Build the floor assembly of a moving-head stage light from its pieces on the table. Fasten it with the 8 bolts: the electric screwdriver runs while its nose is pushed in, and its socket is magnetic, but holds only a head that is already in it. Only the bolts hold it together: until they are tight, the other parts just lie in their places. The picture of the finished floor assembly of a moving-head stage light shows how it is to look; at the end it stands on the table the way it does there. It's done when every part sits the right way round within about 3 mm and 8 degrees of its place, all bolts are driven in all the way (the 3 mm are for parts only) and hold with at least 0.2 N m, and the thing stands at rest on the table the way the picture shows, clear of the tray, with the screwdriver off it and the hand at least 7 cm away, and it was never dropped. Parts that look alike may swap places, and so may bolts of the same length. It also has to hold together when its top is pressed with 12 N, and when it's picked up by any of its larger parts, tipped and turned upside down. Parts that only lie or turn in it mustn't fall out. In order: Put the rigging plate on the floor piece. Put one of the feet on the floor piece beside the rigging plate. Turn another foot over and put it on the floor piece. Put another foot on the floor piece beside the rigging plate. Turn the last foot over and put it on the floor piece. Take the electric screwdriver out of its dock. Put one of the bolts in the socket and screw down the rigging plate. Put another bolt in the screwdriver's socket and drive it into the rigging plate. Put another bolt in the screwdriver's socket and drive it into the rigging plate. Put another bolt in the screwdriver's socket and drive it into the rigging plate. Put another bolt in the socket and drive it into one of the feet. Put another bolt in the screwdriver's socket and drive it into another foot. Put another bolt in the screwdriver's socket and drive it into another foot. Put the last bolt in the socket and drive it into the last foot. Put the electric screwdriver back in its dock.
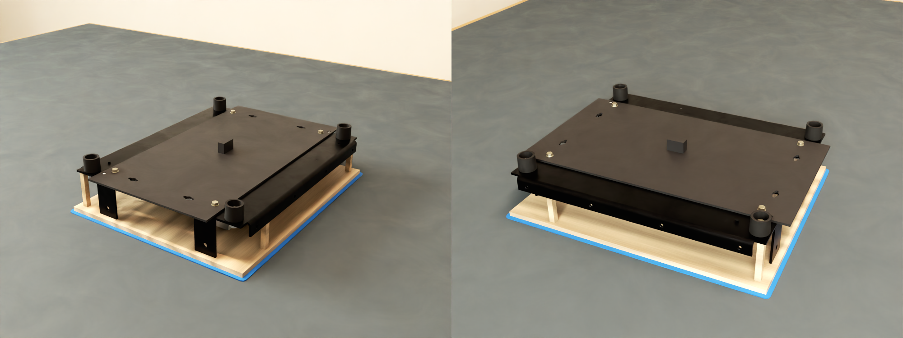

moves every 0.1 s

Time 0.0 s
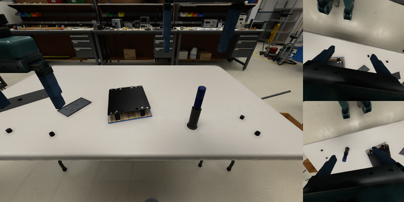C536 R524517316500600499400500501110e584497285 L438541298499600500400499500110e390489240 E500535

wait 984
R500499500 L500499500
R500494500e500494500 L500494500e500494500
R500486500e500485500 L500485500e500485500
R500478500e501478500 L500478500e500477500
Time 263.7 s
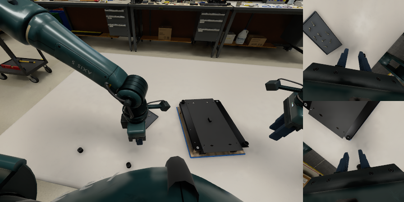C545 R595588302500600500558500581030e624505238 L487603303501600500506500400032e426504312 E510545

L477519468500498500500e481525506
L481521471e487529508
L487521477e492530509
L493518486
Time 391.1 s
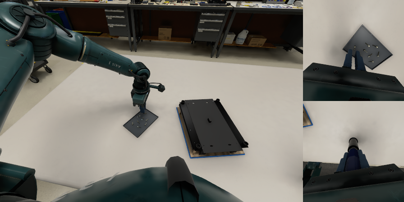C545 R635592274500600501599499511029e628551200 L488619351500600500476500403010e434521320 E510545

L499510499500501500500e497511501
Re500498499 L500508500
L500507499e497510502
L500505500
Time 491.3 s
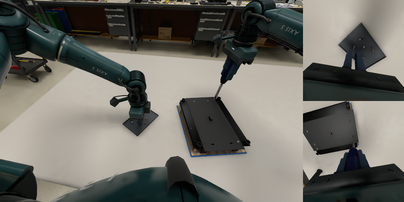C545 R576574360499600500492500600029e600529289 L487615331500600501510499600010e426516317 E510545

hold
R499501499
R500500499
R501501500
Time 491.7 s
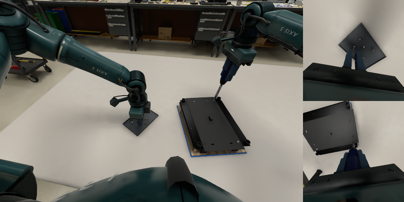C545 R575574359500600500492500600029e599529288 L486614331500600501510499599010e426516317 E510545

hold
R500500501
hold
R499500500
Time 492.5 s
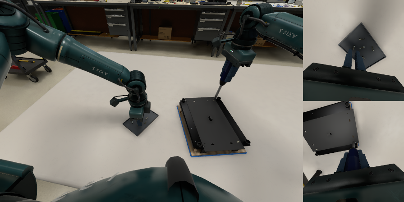C545 R575575359500600500492500600029e599529288 L486614331500600501510499599010e426516317 E510545

hold
R500500500
hold
hold
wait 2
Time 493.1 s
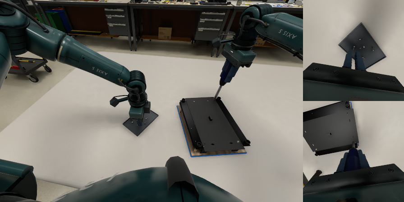C545 R575575359499600500492500600029e599529288 L486614331500600501510499599010e426516317 E510545

Re499505501
hold
L500500500
hold
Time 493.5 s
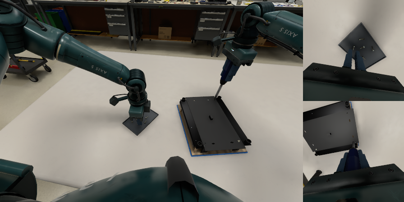C545 R576575360499600500492500600029e600530289 L487614331500600501509499600010e426516317 E510545

hold
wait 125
R500500500
R500503500
R500505500
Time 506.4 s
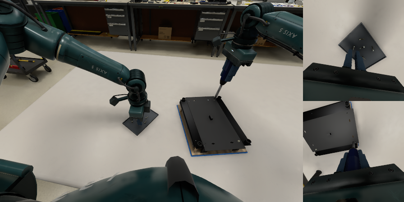C545 R576575360499600500492500600029e600531289 L487614331500600501510499600010e426516317 E510545

R500506500
R500507500
hold
hold
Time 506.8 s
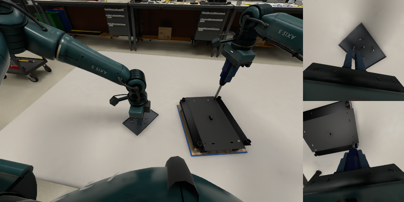C545 R576576360500600500492500600029e600531289 L487614331500600501510499600010e426516317 E510545

hold
hold
R500506500
hold
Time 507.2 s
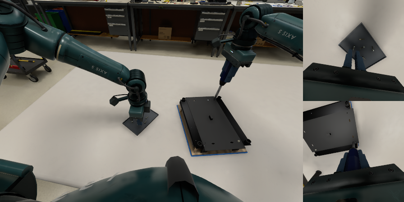C545 R576576360500600500492500600029e600531289 L487614331500600501510499600010e426516317 E510545

hold
R500506500 L501505500
L501510500500501500500
L501512500
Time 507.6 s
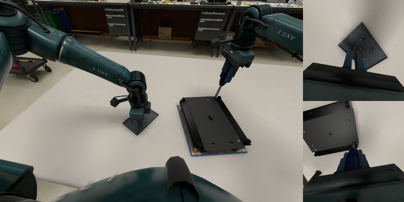C545 R576576360500600500492500600029e600531289 L487616331500600501510499599010e427517318 E510545

R500507500 L500511500
L500509500499500500500
L500507500e497509502
L500504500
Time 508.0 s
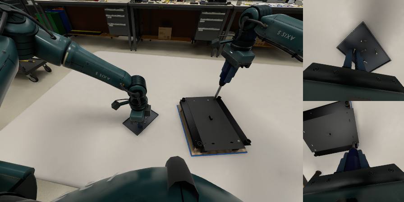C545 R576577360500600500492500600029e600531289 L487620331500600500510500599010e427520319 E510545

hold
R501507501
L499503500500500500490
hold
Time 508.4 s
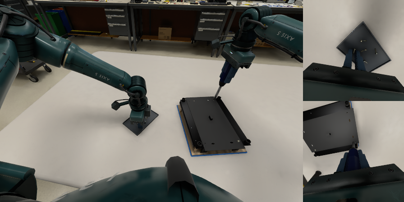C545 R576577360499600500492500600029e600532289 L487620331500600501510499599010e427521319 E510545

R500507500
hold
hold
hold
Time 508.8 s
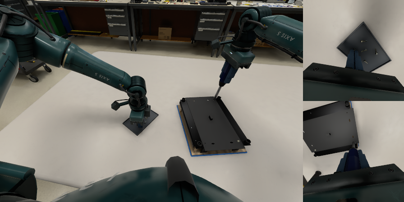C545 R576577360500600500492500600029e600532289 L487620331500600501510499599001e427521319 E510545

hold
hold
R500507501
hold
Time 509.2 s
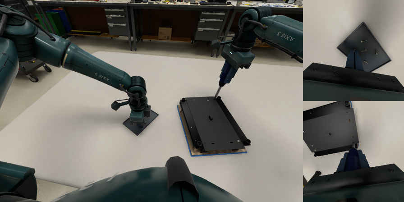C545 R576577360500600500492500600029e600532289 L487620331500600501510499599002e427521319 E510545

hold
R500507500
hold
hold
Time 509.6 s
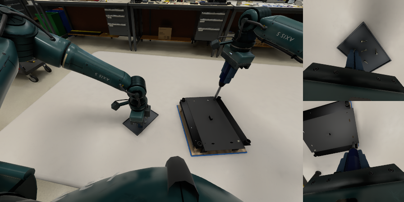C545 R576577360500600500492500600029e600532289 L487620331500600501510499599002e427521319 E510545

hold
R500507501
hold
hold
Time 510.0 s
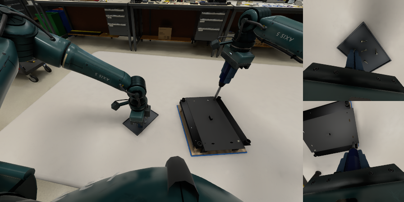C545 R576578360500600500492500600029e600532289 L487620331500600501510499599002e427521319 E510545

R500507500
hold
hold
hold
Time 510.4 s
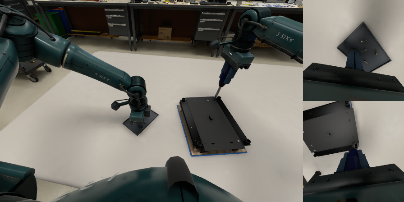C545 R576578360500600500492500600029e600532289 L487620331500600501510499599002e427521319 E510545

R500507501
hold
hold
R500507500
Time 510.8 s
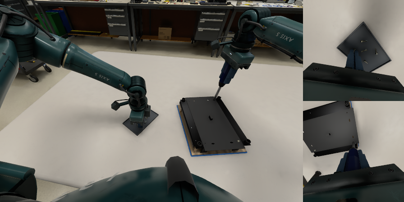C545 R576578360500600500492500600029e600532289 L487620331500600501510499599002e427521319 E510545

hold
hold
hold
R500507501
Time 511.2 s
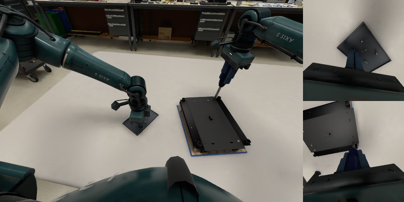C545 R576578360500600500491500600029e600532289 L487620331500600501510499599002e427521319 E510545

hold
hold
hold
hold
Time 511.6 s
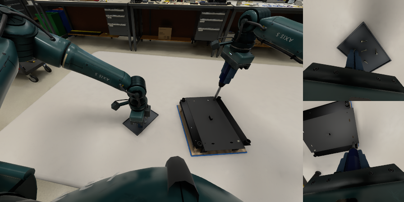C545 R576578360500600500492500600029e600532289 L487620331500600501510499599002e427521319 E510545

hold
hold
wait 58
R500505500 L501501501500502499500
R500502501 L502497500500504498500
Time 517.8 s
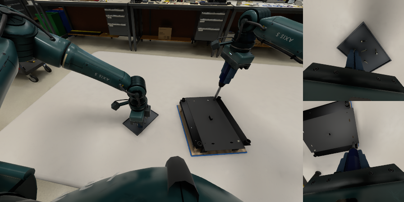C545 R576578360500600500492500600029e600532289 L487620331500600501511499599002e427521319 E510545

R500499500 L505494499500510495500
R500496500 L508493499500519492500
R499492500 L510496499501525489500
R499486500500501500500 L512498498502527487500
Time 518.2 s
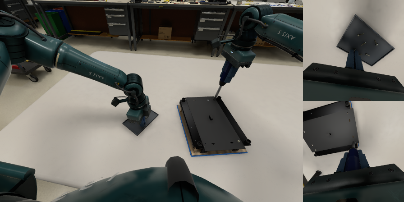C545 R576576360499600500492500600029e600531289 L490617330512599499536496593002e421522317 E510545

R495483497500504500500 L513498498503528486500
R490483494500506500500 L513498499505528486500
R485483492500508500500 L513498498506527486500
R481483489500511500500 L514497498507527486500
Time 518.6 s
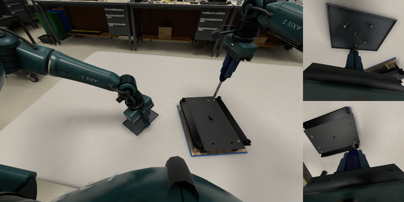C545 R571569358499600500501500600029e599527289 L496616329532595497569479569002e414528316 E510545

R477484488500513500500 L513496498509526486500
R476485488500515500500 L512495498510525486500
R474486488500516500500 L512494498512525486500
R475489487499516500500 L512494498513525485500
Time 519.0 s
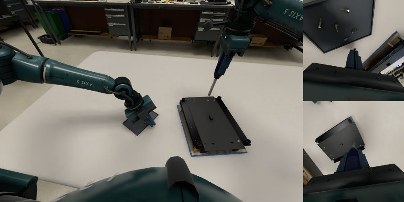C545 R561562352500600500523500597029e598524289 L502614328549587495583455534002e408535314 E510545

R475491486499517500500 L512493497514524485500
R475491485500517501500 L511493498515523485500
R474491483500517501500e497488499 L511492498516523485500
R474492483500518500500 L510491499517522485500
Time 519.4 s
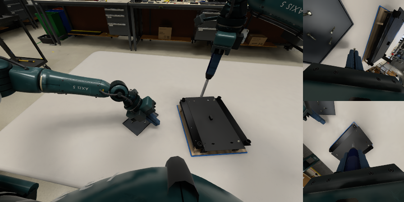C545 R552559347499600500544500590029e597521289 L507611327564577493577436497002e403542311 E510545

R474493484500519500500 L509490499518520485500
R474494485500519500500 L508490498519519485500
R474494486500518500500 L507490498521518484500
R472493485500517500500 L506489498521518484500
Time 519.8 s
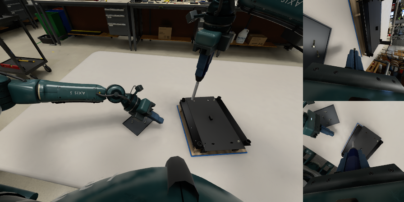C545 R539556339500600500570500571029e593518290 L511606326579561491550428452002e399552307 E510545

R472493484500517500500e488489502 L506487498522517484500
R474493485500516500500 L505487499523515484500
R474493485500515501500 L505487499524513484500
R473494484500514501500 L505486499524512484500
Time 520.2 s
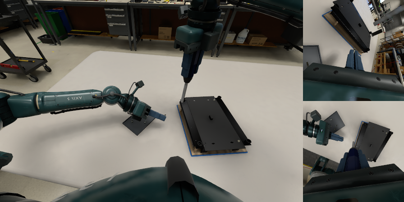C545 R527552332500600501585500552029e588513291 L513600326589544490519442421002e396562301 E510545

R473496485500513500500 L505485499524512484500
R474497487500511500500 L504485499525510484500
R478500490499509500500 L503488498525508485500
R485503492500506500500 L503491498525507485500
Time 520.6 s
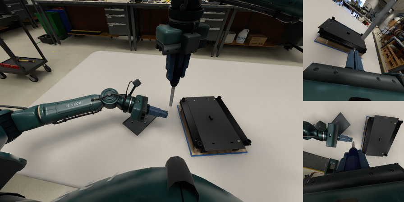C545 R516552326500600500593500537029e581510293 L515594325596526488495474404002e396572296 E510545

R492506496500503500500 L502495499521505487500
R497508499 L500499499514503491500
R499506500 L498501500509502495500
R500502500 L499501500
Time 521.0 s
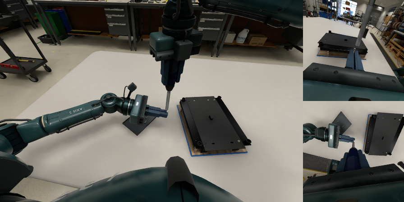C545 R513555325500600500594500534029e580511294 L515593325598515488488497401002e397580291 E510545

hold
hold
hold
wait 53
R501501500
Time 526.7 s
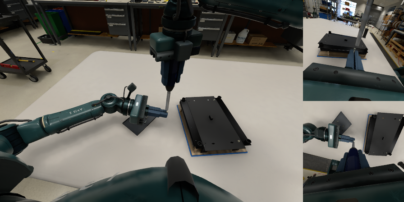C545 R514555325500600500594500534029e580511294 L515593325598515488488499401002e397580291 E510545

R502504501
R503506502
R502506501
R501505500
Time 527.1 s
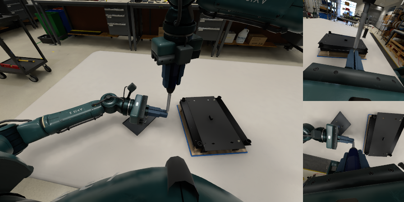C545 R514558326500600500594500534029e581513294 L515593325598515488488499401002e397580291 E510545

R500503500
R500501501
R500501501 L500499500
R500501499
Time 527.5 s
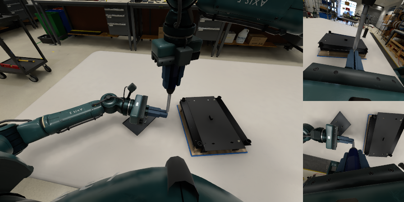C545 R515558326500600500594500534029e581513294 L515593325598515488488499401002e397580291 E510545

hold
R501501499
R501501500500501500500
R500501501500511500500 L500498500500500499500
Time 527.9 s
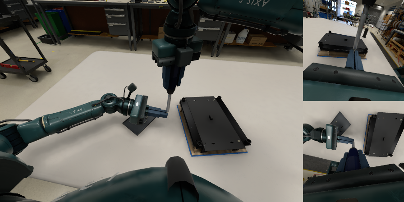C545 R515558326500600501594500534029e582513294 L515593325598516488488499401002e397580291 E510545

R499501501500524500500
R499501500500531500500
R500500499500532500500
R501500499500529500500 L500499500
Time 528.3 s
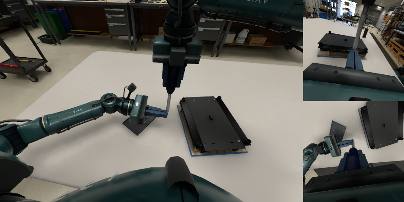C545 R515558325500600501599500487029e581511293 L515593325598515488488499401001e397580291 E510545

R502501500500523500500
R501501501500503500500
R500501501500479499500
R499501500500466499500
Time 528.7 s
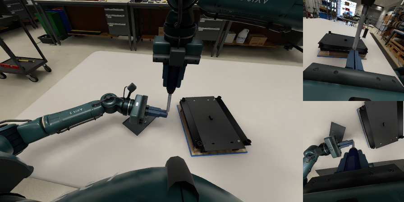C545 R515558326500600501599500489029e582511293 L515593325598515488488499401001e397580291 E510545

R500501500500463500500
R500501499500463500500
R501501499500464500500e501504501
R500501500500465500500
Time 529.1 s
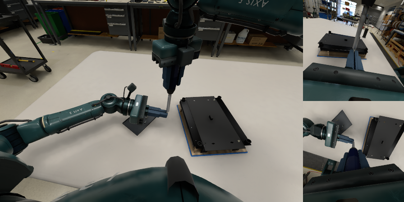C545 R515558326500600501590500543029e582514294 L515593325598515488488499401002e397580291 E510545

R500501500500467500500
R500501500500469500500
R500501499500471500500
R500501499500486500500
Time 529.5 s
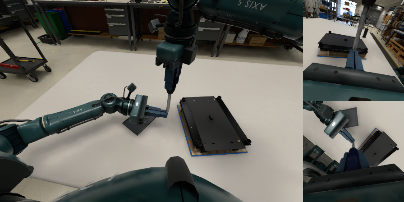C545 R514558326499600501558500581029e582516295 L515593325598515488488499401002e397580291 E510545

R500501500500504500500
R500501500499509500500
hold
hold
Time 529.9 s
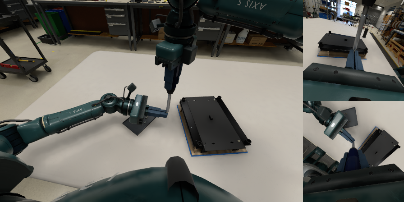C545 R514558326499600500564500577029e582516295 L515593325598515488488499401002e397580291 E510545

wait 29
R500500499
hold
R499500500
hold
R499500499
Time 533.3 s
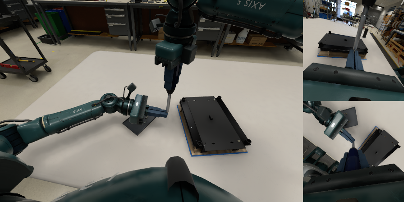C545 R514558326500600500564500577029e581516295 L515593325598515488488499401002e397580291 E510545

R500500499500492500500
R501500499500479500500
R501500500500471500500
R500500501500468500500
